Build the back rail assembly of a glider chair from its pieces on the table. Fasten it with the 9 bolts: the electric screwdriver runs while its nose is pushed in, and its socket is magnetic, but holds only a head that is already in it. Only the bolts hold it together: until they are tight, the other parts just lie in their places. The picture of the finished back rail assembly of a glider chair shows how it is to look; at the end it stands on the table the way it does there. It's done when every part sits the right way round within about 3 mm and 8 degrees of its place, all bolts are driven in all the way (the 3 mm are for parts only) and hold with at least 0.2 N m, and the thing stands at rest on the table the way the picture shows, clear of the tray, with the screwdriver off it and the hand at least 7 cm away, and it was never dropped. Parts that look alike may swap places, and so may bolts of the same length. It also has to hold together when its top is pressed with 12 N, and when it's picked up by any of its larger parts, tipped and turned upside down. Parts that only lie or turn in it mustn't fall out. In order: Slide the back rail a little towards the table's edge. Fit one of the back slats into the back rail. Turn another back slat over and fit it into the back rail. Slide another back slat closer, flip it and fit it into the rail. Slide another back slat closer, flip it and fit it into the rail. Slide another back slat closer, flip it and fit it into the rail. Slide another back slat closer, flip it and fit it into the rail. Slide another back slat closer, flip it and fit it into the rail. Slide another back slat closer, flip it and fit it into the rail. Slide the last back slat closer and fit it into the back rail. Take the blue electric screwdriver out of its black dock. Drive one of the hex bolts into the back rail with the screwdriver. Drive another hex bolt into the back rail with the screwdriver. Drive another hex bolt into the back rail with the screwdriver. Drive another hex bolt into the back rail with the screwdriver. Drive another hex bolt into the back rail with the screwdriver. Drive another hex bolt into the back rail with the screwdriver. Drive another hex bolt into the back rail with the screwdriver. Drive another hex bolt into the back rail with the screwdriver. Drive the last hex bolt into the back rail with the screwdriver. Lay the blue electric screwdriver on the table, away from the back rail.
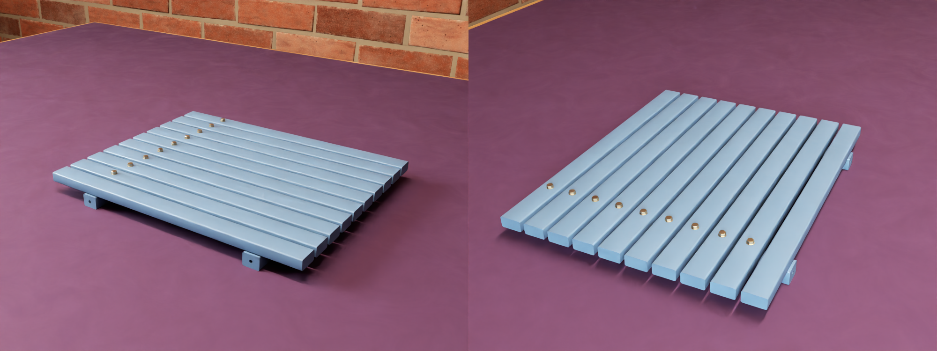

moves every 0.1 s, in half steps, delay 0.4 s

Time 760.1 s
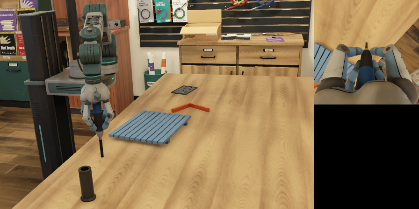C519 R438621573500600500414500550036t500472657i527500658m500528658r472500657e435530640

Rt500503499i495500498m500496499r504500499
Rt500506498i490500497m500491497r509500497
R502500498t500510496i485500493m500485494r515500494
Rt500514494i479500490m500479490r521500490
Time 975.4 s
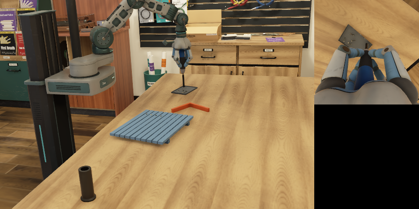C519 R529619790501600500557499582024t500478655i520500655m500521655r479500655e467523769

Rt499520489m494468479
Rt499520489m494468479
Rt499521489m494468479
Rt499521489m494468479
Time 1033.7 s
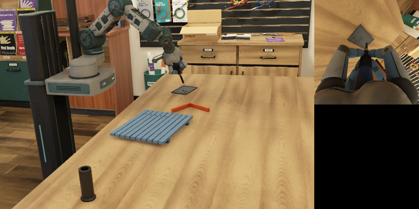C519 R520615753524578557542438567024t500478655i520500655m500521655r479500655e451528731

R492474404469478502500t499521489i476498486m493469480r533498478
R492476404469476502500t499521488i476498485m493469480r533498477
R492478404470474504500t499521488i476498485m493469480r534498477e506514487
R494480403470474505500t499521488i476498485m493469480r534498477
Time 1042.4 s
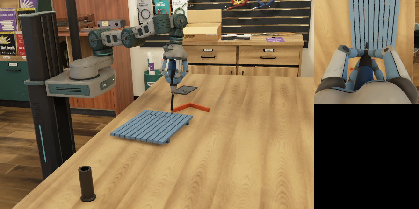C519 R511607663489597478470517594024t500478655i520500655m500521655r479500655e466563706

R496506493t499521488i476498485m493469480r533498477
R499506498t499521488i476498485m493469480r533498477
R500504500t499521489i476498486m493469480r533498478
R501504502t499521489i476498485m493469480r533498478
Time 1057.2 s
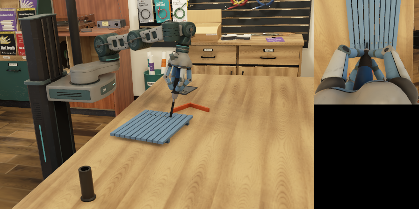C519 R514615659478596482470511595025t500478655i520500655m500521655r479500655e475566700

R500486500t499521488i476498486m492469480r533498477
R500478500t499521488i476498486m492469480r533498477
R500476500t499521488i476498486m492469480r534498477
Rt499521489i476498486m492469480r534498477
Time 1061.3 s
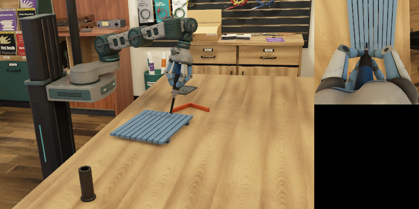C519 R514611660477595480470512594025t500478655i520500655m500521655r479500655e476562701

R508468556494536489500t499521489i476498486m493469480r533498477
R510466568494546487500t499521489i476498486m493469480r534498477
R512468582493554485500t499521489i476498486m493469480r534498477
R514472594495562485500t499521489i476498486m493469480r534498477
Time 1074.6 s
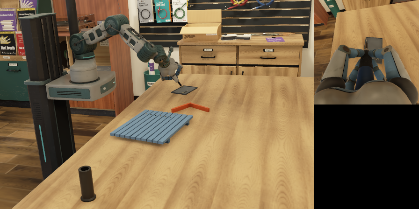C519 R515629759531559574543561433024t500478655i520500655m500522655r479500655e447551724

R496510493507498496500t499520489i474498484m493468480r533498478
R499508496503498497500t499520489i474498484m493468480r533498478
R497506497501500497500t499520489i474498484m493468479r534498477e506504492
R499500498t499520489i474498484m493468479r534498477
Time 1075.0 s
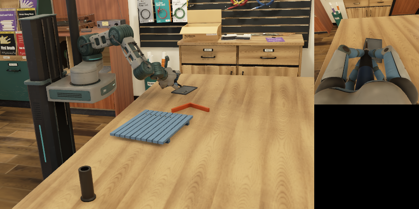C519 R513635755535544583552565444024t500478655i520500655m500522655r479500655e451562714

Rt499520489i474498484m493468480r533498478
Rt499520489i474498484m493468479r533498478
Rt499520489i474498484m493468479r533498478
Rt499520489i474498484m493468479r534498477
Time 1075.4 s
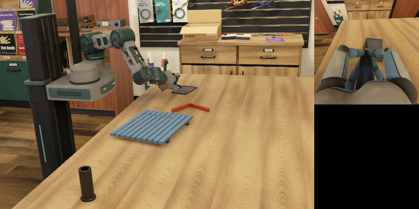C519 R513637754535540585554565447024t500478655i520500655m500522655r479500655e453564711

Rt499520489i474498484m493468479r534498477
Rt499520489i474498484m493468479r533498478
Rt499520489i474498484m493468479r533498478
Rt499520489i474498484m493468479r533498478
Rt499520489i474498484m493468479r534498477
Rt499520489i474498484m493468479r534498477
Rt499520489i474498484m493468479r533498478
Rt499520489i474498484m493468479r533498478
Rt499520489i474498484m493468479r533498478
Rt499520489i474498484m493468479r534498477
Rt499520489i474498484m493468479r534498477
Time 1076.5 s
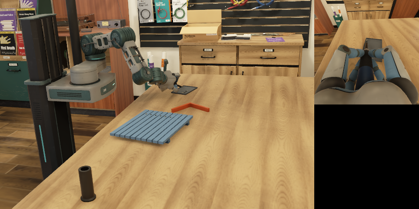C519 R513637754536540584554565446024t500478655i520500655m500522655r479500655e453564711

Rt499520490i474498484m493468479r533498478
R501500504t499520490i474498484m493468479r533498478
R506504511t499520490i474498484m493468479r533498478
R507508517t499520489i474498484m493468479r534498477e516500503
R509508516t499520489i474498484m493468479r534498477
R509506514t499520489i474498484m493468479r534498477
R505506509t499520489i474498484m493468479r533498478e513500500
R502504508t499520490i474498484m493468479r533499478
R503504503t499520490i474498484m493468479r534499478e511496496
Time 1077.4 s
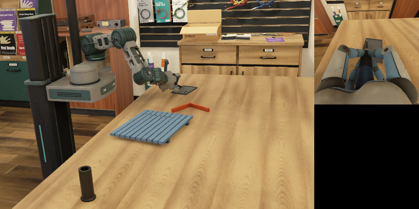C519 R514638756535540585554565447024t500478655i520500655m500522655r479500655e455564712

R502504506t499520490i474498484m493468479r534499477
R502504506t499520490i474498484m493468479r534499477e511496496
R502506506t499520490i474498484m493468479r534499477
R502502508t499520490i474499484m493468479r534499477e512494498
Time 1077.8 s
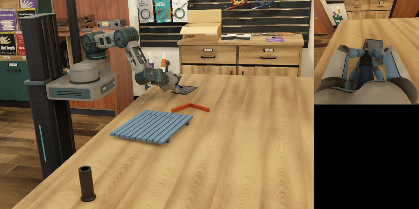C519 R515639758536540584554565447024t500478655i520500655m500522655r479500655e457564712

R502502508t499519490i474499484m493468479r534499477
R504498505t499519489i474499484m493468478r535499476
R501500504t499519489i474499484m493468478r535499476
R502498506t499519490i474499484m493467479r534499477
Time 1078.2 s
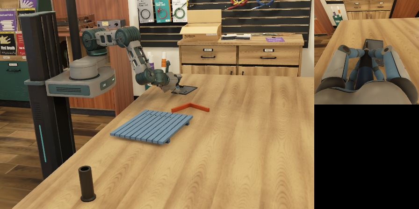C519 R516640760536539585554565447024t500478655i520500655m500522655r479500655e459563712

R500498506t499519490i474499484m493467478r534499477
R500498506t499519490i474499484m493467478r534499477
R497498505t499519490i474499484m493467478r534499476
R496498508t499519490i474499484m493467478r534499477
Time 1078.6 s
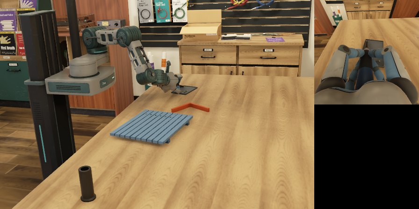C519 R516641761536540585554565447024t500479655i520500655m500522655r479500655e460563712

Rt499519490i474499484m493467478r534499477
R499500504t499519490i474499484m493467478r534499477
Rt499519490i474499484m493467478r534499477
Rt499519490i474499484m493467478r534499477
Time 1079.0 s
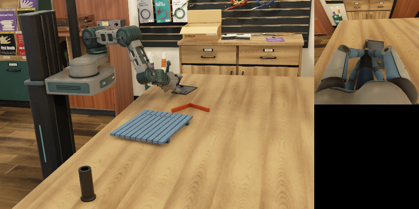C519 R516640762536540585554565447024t500479655i520500655m500522655r479500655e460563713

Rt499519490i474499484m493467478r534499477
Rt499519490i474499484m493467478r534499477
R499496504498498494500t499519490i474499484m493467478r534499477
R499496504493492485500t499519490i474499484m493467478r534499477e506494498
R499498503488488476500t499519490i474499484m493467478r534499477
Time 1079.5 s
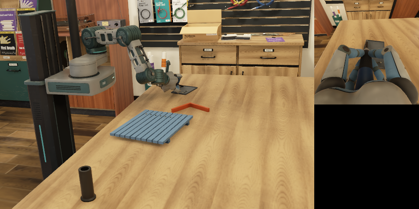C519 R516640762536540584554565447024t500479655i520500655m500522655r479500655e460562713

R501500502485484467500t499519490i474499484m493467478r534499477e508496498
R499500503483480459500t499519490i474499484m493467478r534499477
R501498502481478456500t499519490i474499484m493467478r534499477e506498498
R500498500478478452500t499519490i474499484m493467478r534499477
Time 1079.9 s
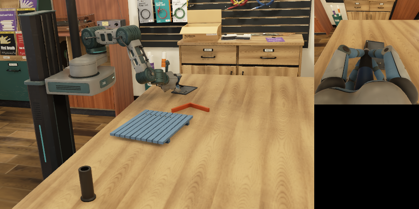C519 R516640763536539585558561447024t500478655i520500655m500522655r479500655e460562713

R500500500478478452500t499519490i474499484m493467478r534499477e500500500
R498500501478476452500t499519490i474499484m493467478r534499477e504500499
R500500500478476452500t499519490i474499484m493467478r534499476
R500498500478478452500t499519490i474499484m493467478r534499476e502498499
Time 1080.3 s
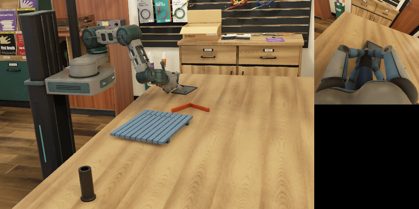C519 R516640763536539585579536450024t500478655i520500655m500521655r479500655e461561712

R498498501478478452500t499519490i474499484m493467478r534499476
R500500500478478452500t499519490i474499484m493467478r534499477e500502500
R500500500478476452500t499519490i474499484m493467478r534499476
R500500500479476454500t499519490i474499484m493467478r534499477e504500499
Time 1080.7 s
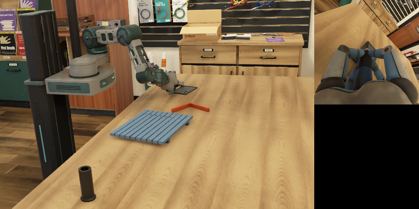C519 R516640763536539585592498462024t500478655i519500655m500521655r479500655e461561713

R500500500479478454500t499519490i474499484m493467478r534499477e505496496
R500498500480478452500t499519490i474499484m493468478r534499477
R500498500478478452500t499519490m493468479r534499477e500500500
R498498501479478454500t499519490m493468479r534499477
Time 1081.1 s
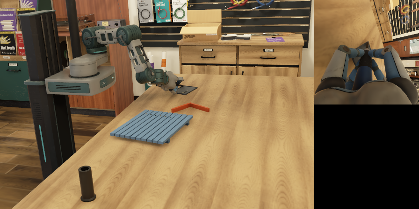C519 R516640763536539585590460480024t500478655i520500655m500521655r479500655e460562713

R500498500480480458500t499519490i474499484m493468479r534499477e503496497
R500500500484482463500t499519490i474499484m493468479r534499477
R499500498486486471500t499519490i474499484m493468479r534499477
R499496498489490478500t499519490i474499484m493468479r534499477
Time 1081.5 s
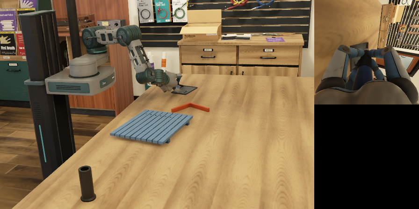C519 R516640763536539585572430502024t500478655i520500655m500521655r479500655e461562713

R504490499493492485500t499519490i474499484m493468479r534499477
R506484498494494494500t499519490i474499484m493468479r534499477
R505480496493498498500t499519490i474499484m493468479r534499477
R504472499489498499500t499519490m493468479r534499477
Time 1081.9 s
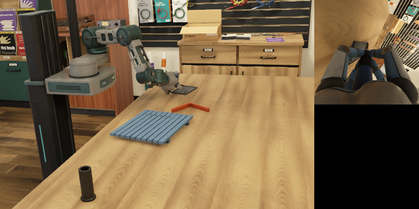C519 R516640763536539585549415519024t500478655i520500655m500521655r479500655e460562713

R506468498484498503500t499519489i474499484m493468478r534499476
R509464501481498506500t499519489i474499484m493468478r534499476
R511458503477498507500t499519490i474499484m493468479r534499477
R513454506473498507500t499519490i474499484m493468479r533499478
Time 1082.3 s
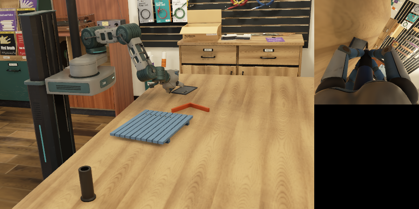C519 R517638762535541584542413525024t500478655i520500655m500521655r479500655e460559714

R513454508471498507500t499519490i474499484m493468479r533499478
R511458509475498508500t499519490i474499484m493468479r533499478
R510466505481498506500t499519490i474499484m493468479r534499477
R508478504487498504500t499519490i474499484m493468479r534499477
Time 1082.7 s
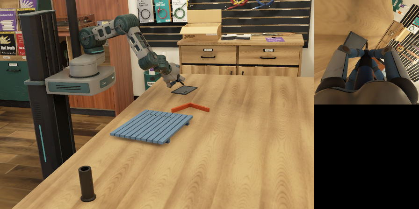C519 R518631762532553578544418537024t500478655i520500655m500521655r479500655e458547720

R505486503492498502500t499519490i474499484m493468479r533499477
R504490501496500499500t499519490i474499484m493468479r533499478
R502496499t499519490i474499484m493468479r533499477
Rt499519490i474499484m493468479r534499477
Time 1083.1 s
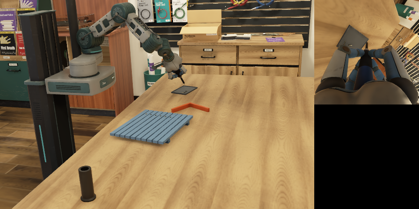C519 R521623764528568568547429552024t500478655i520500655m500521655r479500655e454535730

Rt499519490i474499484m493468479r534499477
Rt499519490i474499484m493468479r534499477
Rt499519490i474499484m493468479r533499478
Rt499519490i474499484m493468479r533499478
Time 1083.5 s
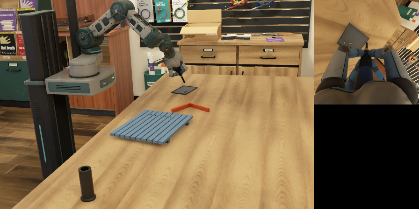C519 R522621764527571565548431555024t500478655i520500655m500521655r479500655e454533732

Rt499519490i474499484m493468479r534499477
Rt499519490i474499484m493468479r534499477
Rt499519490i474499484m493468479r534499477
Rt499519490i474499484m493468479
Rt499519490i474499484m493468479
Rt499519490i474499484m493468479
Rt499519490i474499484m493468479r533499477
Rt499519490i474499484m493468479r533499477
Rt499519490i474499484m493468479r534499477
Rt499519490i474499484m493468479r534499477
Rt499519490i474499484m493468479r534499477
Rt499519490i474499484m493468479r533499477
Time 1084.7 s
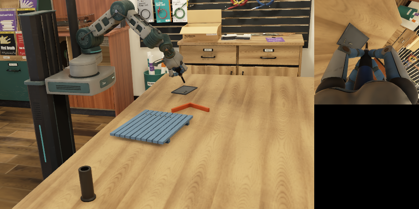C519 R522621764528571565548431555024t500478655i520500655m500521655r479500655e454533732

Rt499519490i474499484m493468479r533499477
Rt499519490i474499484m493468479r534499477
Rt499519490i474499484m493468479r534499477
Rt499519490i474499484m493468479r534499477
Rt499519490i474499484m493468479r533499477
Rt499519490i474499484m493468479r533499477
Rt499519490i474499484m493468479r534499477
Rt499519490i474499484m493468479r534499477
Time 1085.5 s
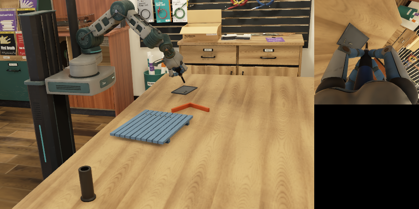C519 R522621764528571565548431555024t500478655i520500655m500521655r479500655e454533732

Rt499519490i474499484m493468479r534499477
Rt499519490i474499484m493468479r533499477
Rt499519490i474499484m493468479r533499477
Rt499519490i474499484m493468479r534499477
Rt499519490i474499484m493468479r534499477
Rt499519490i474499484m493468479r534499477
Rt499519490i474499484m493468479r533499477
Rt499519490i474499484m493468479r533499477
Rt499519490i474499484m493468479r534499477e512486498
Rt499519490i474499484m493468479r534499477e524470496
Rt499519490i474499484m493468479r534499477e527466493
Rt499519490i474499484m493468479e529468491
Rt499519490i474499484m493468479r533499477e530468488
Rt499519490i474499484m493468479r533499477e527472487
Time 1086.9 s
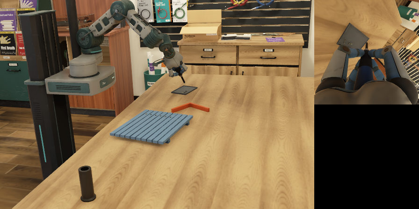C519 R522621764528571565547431555024t500478655i520500655m500521655r479500655e454532732

Rt499519490i474499484m493468479r534499477e527472485
Rt499519490i474499484m493468479r534499477e528474483
Rt499519490i474499484m493468479r534499477e525478481
Rt499519490i474499484m493468479e527478481
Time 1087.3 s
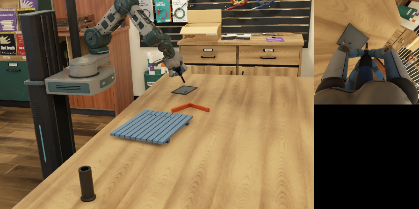C519 R522621764528571565547431555024t500478655i520500655m500521655r479500655e460525730

Rt499519490i474499484m493468479e527482479
Rt499519490m493468479e524484477
Rt499519490m493468479e522486478
Rt499519490m493468479e520488477
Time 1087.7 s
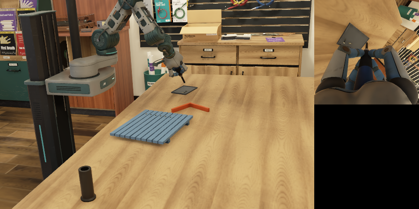C519 R522621764528571565548431555024t500478655i520500655m500521655r479500655e466519727

Rt499519490m493468479e520488477
Rt499519490m493468479
Rt499519490m493468479
Rt499519490m493468479
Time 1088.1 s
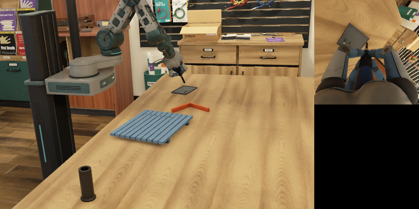C519 R522621764528571565548431555024t500478655i520500655m500521655r479500655e471516723

Rt499519490m493468479
Rt499519490m493468479
Rt499519490m493468479
Rt499519490m493468479
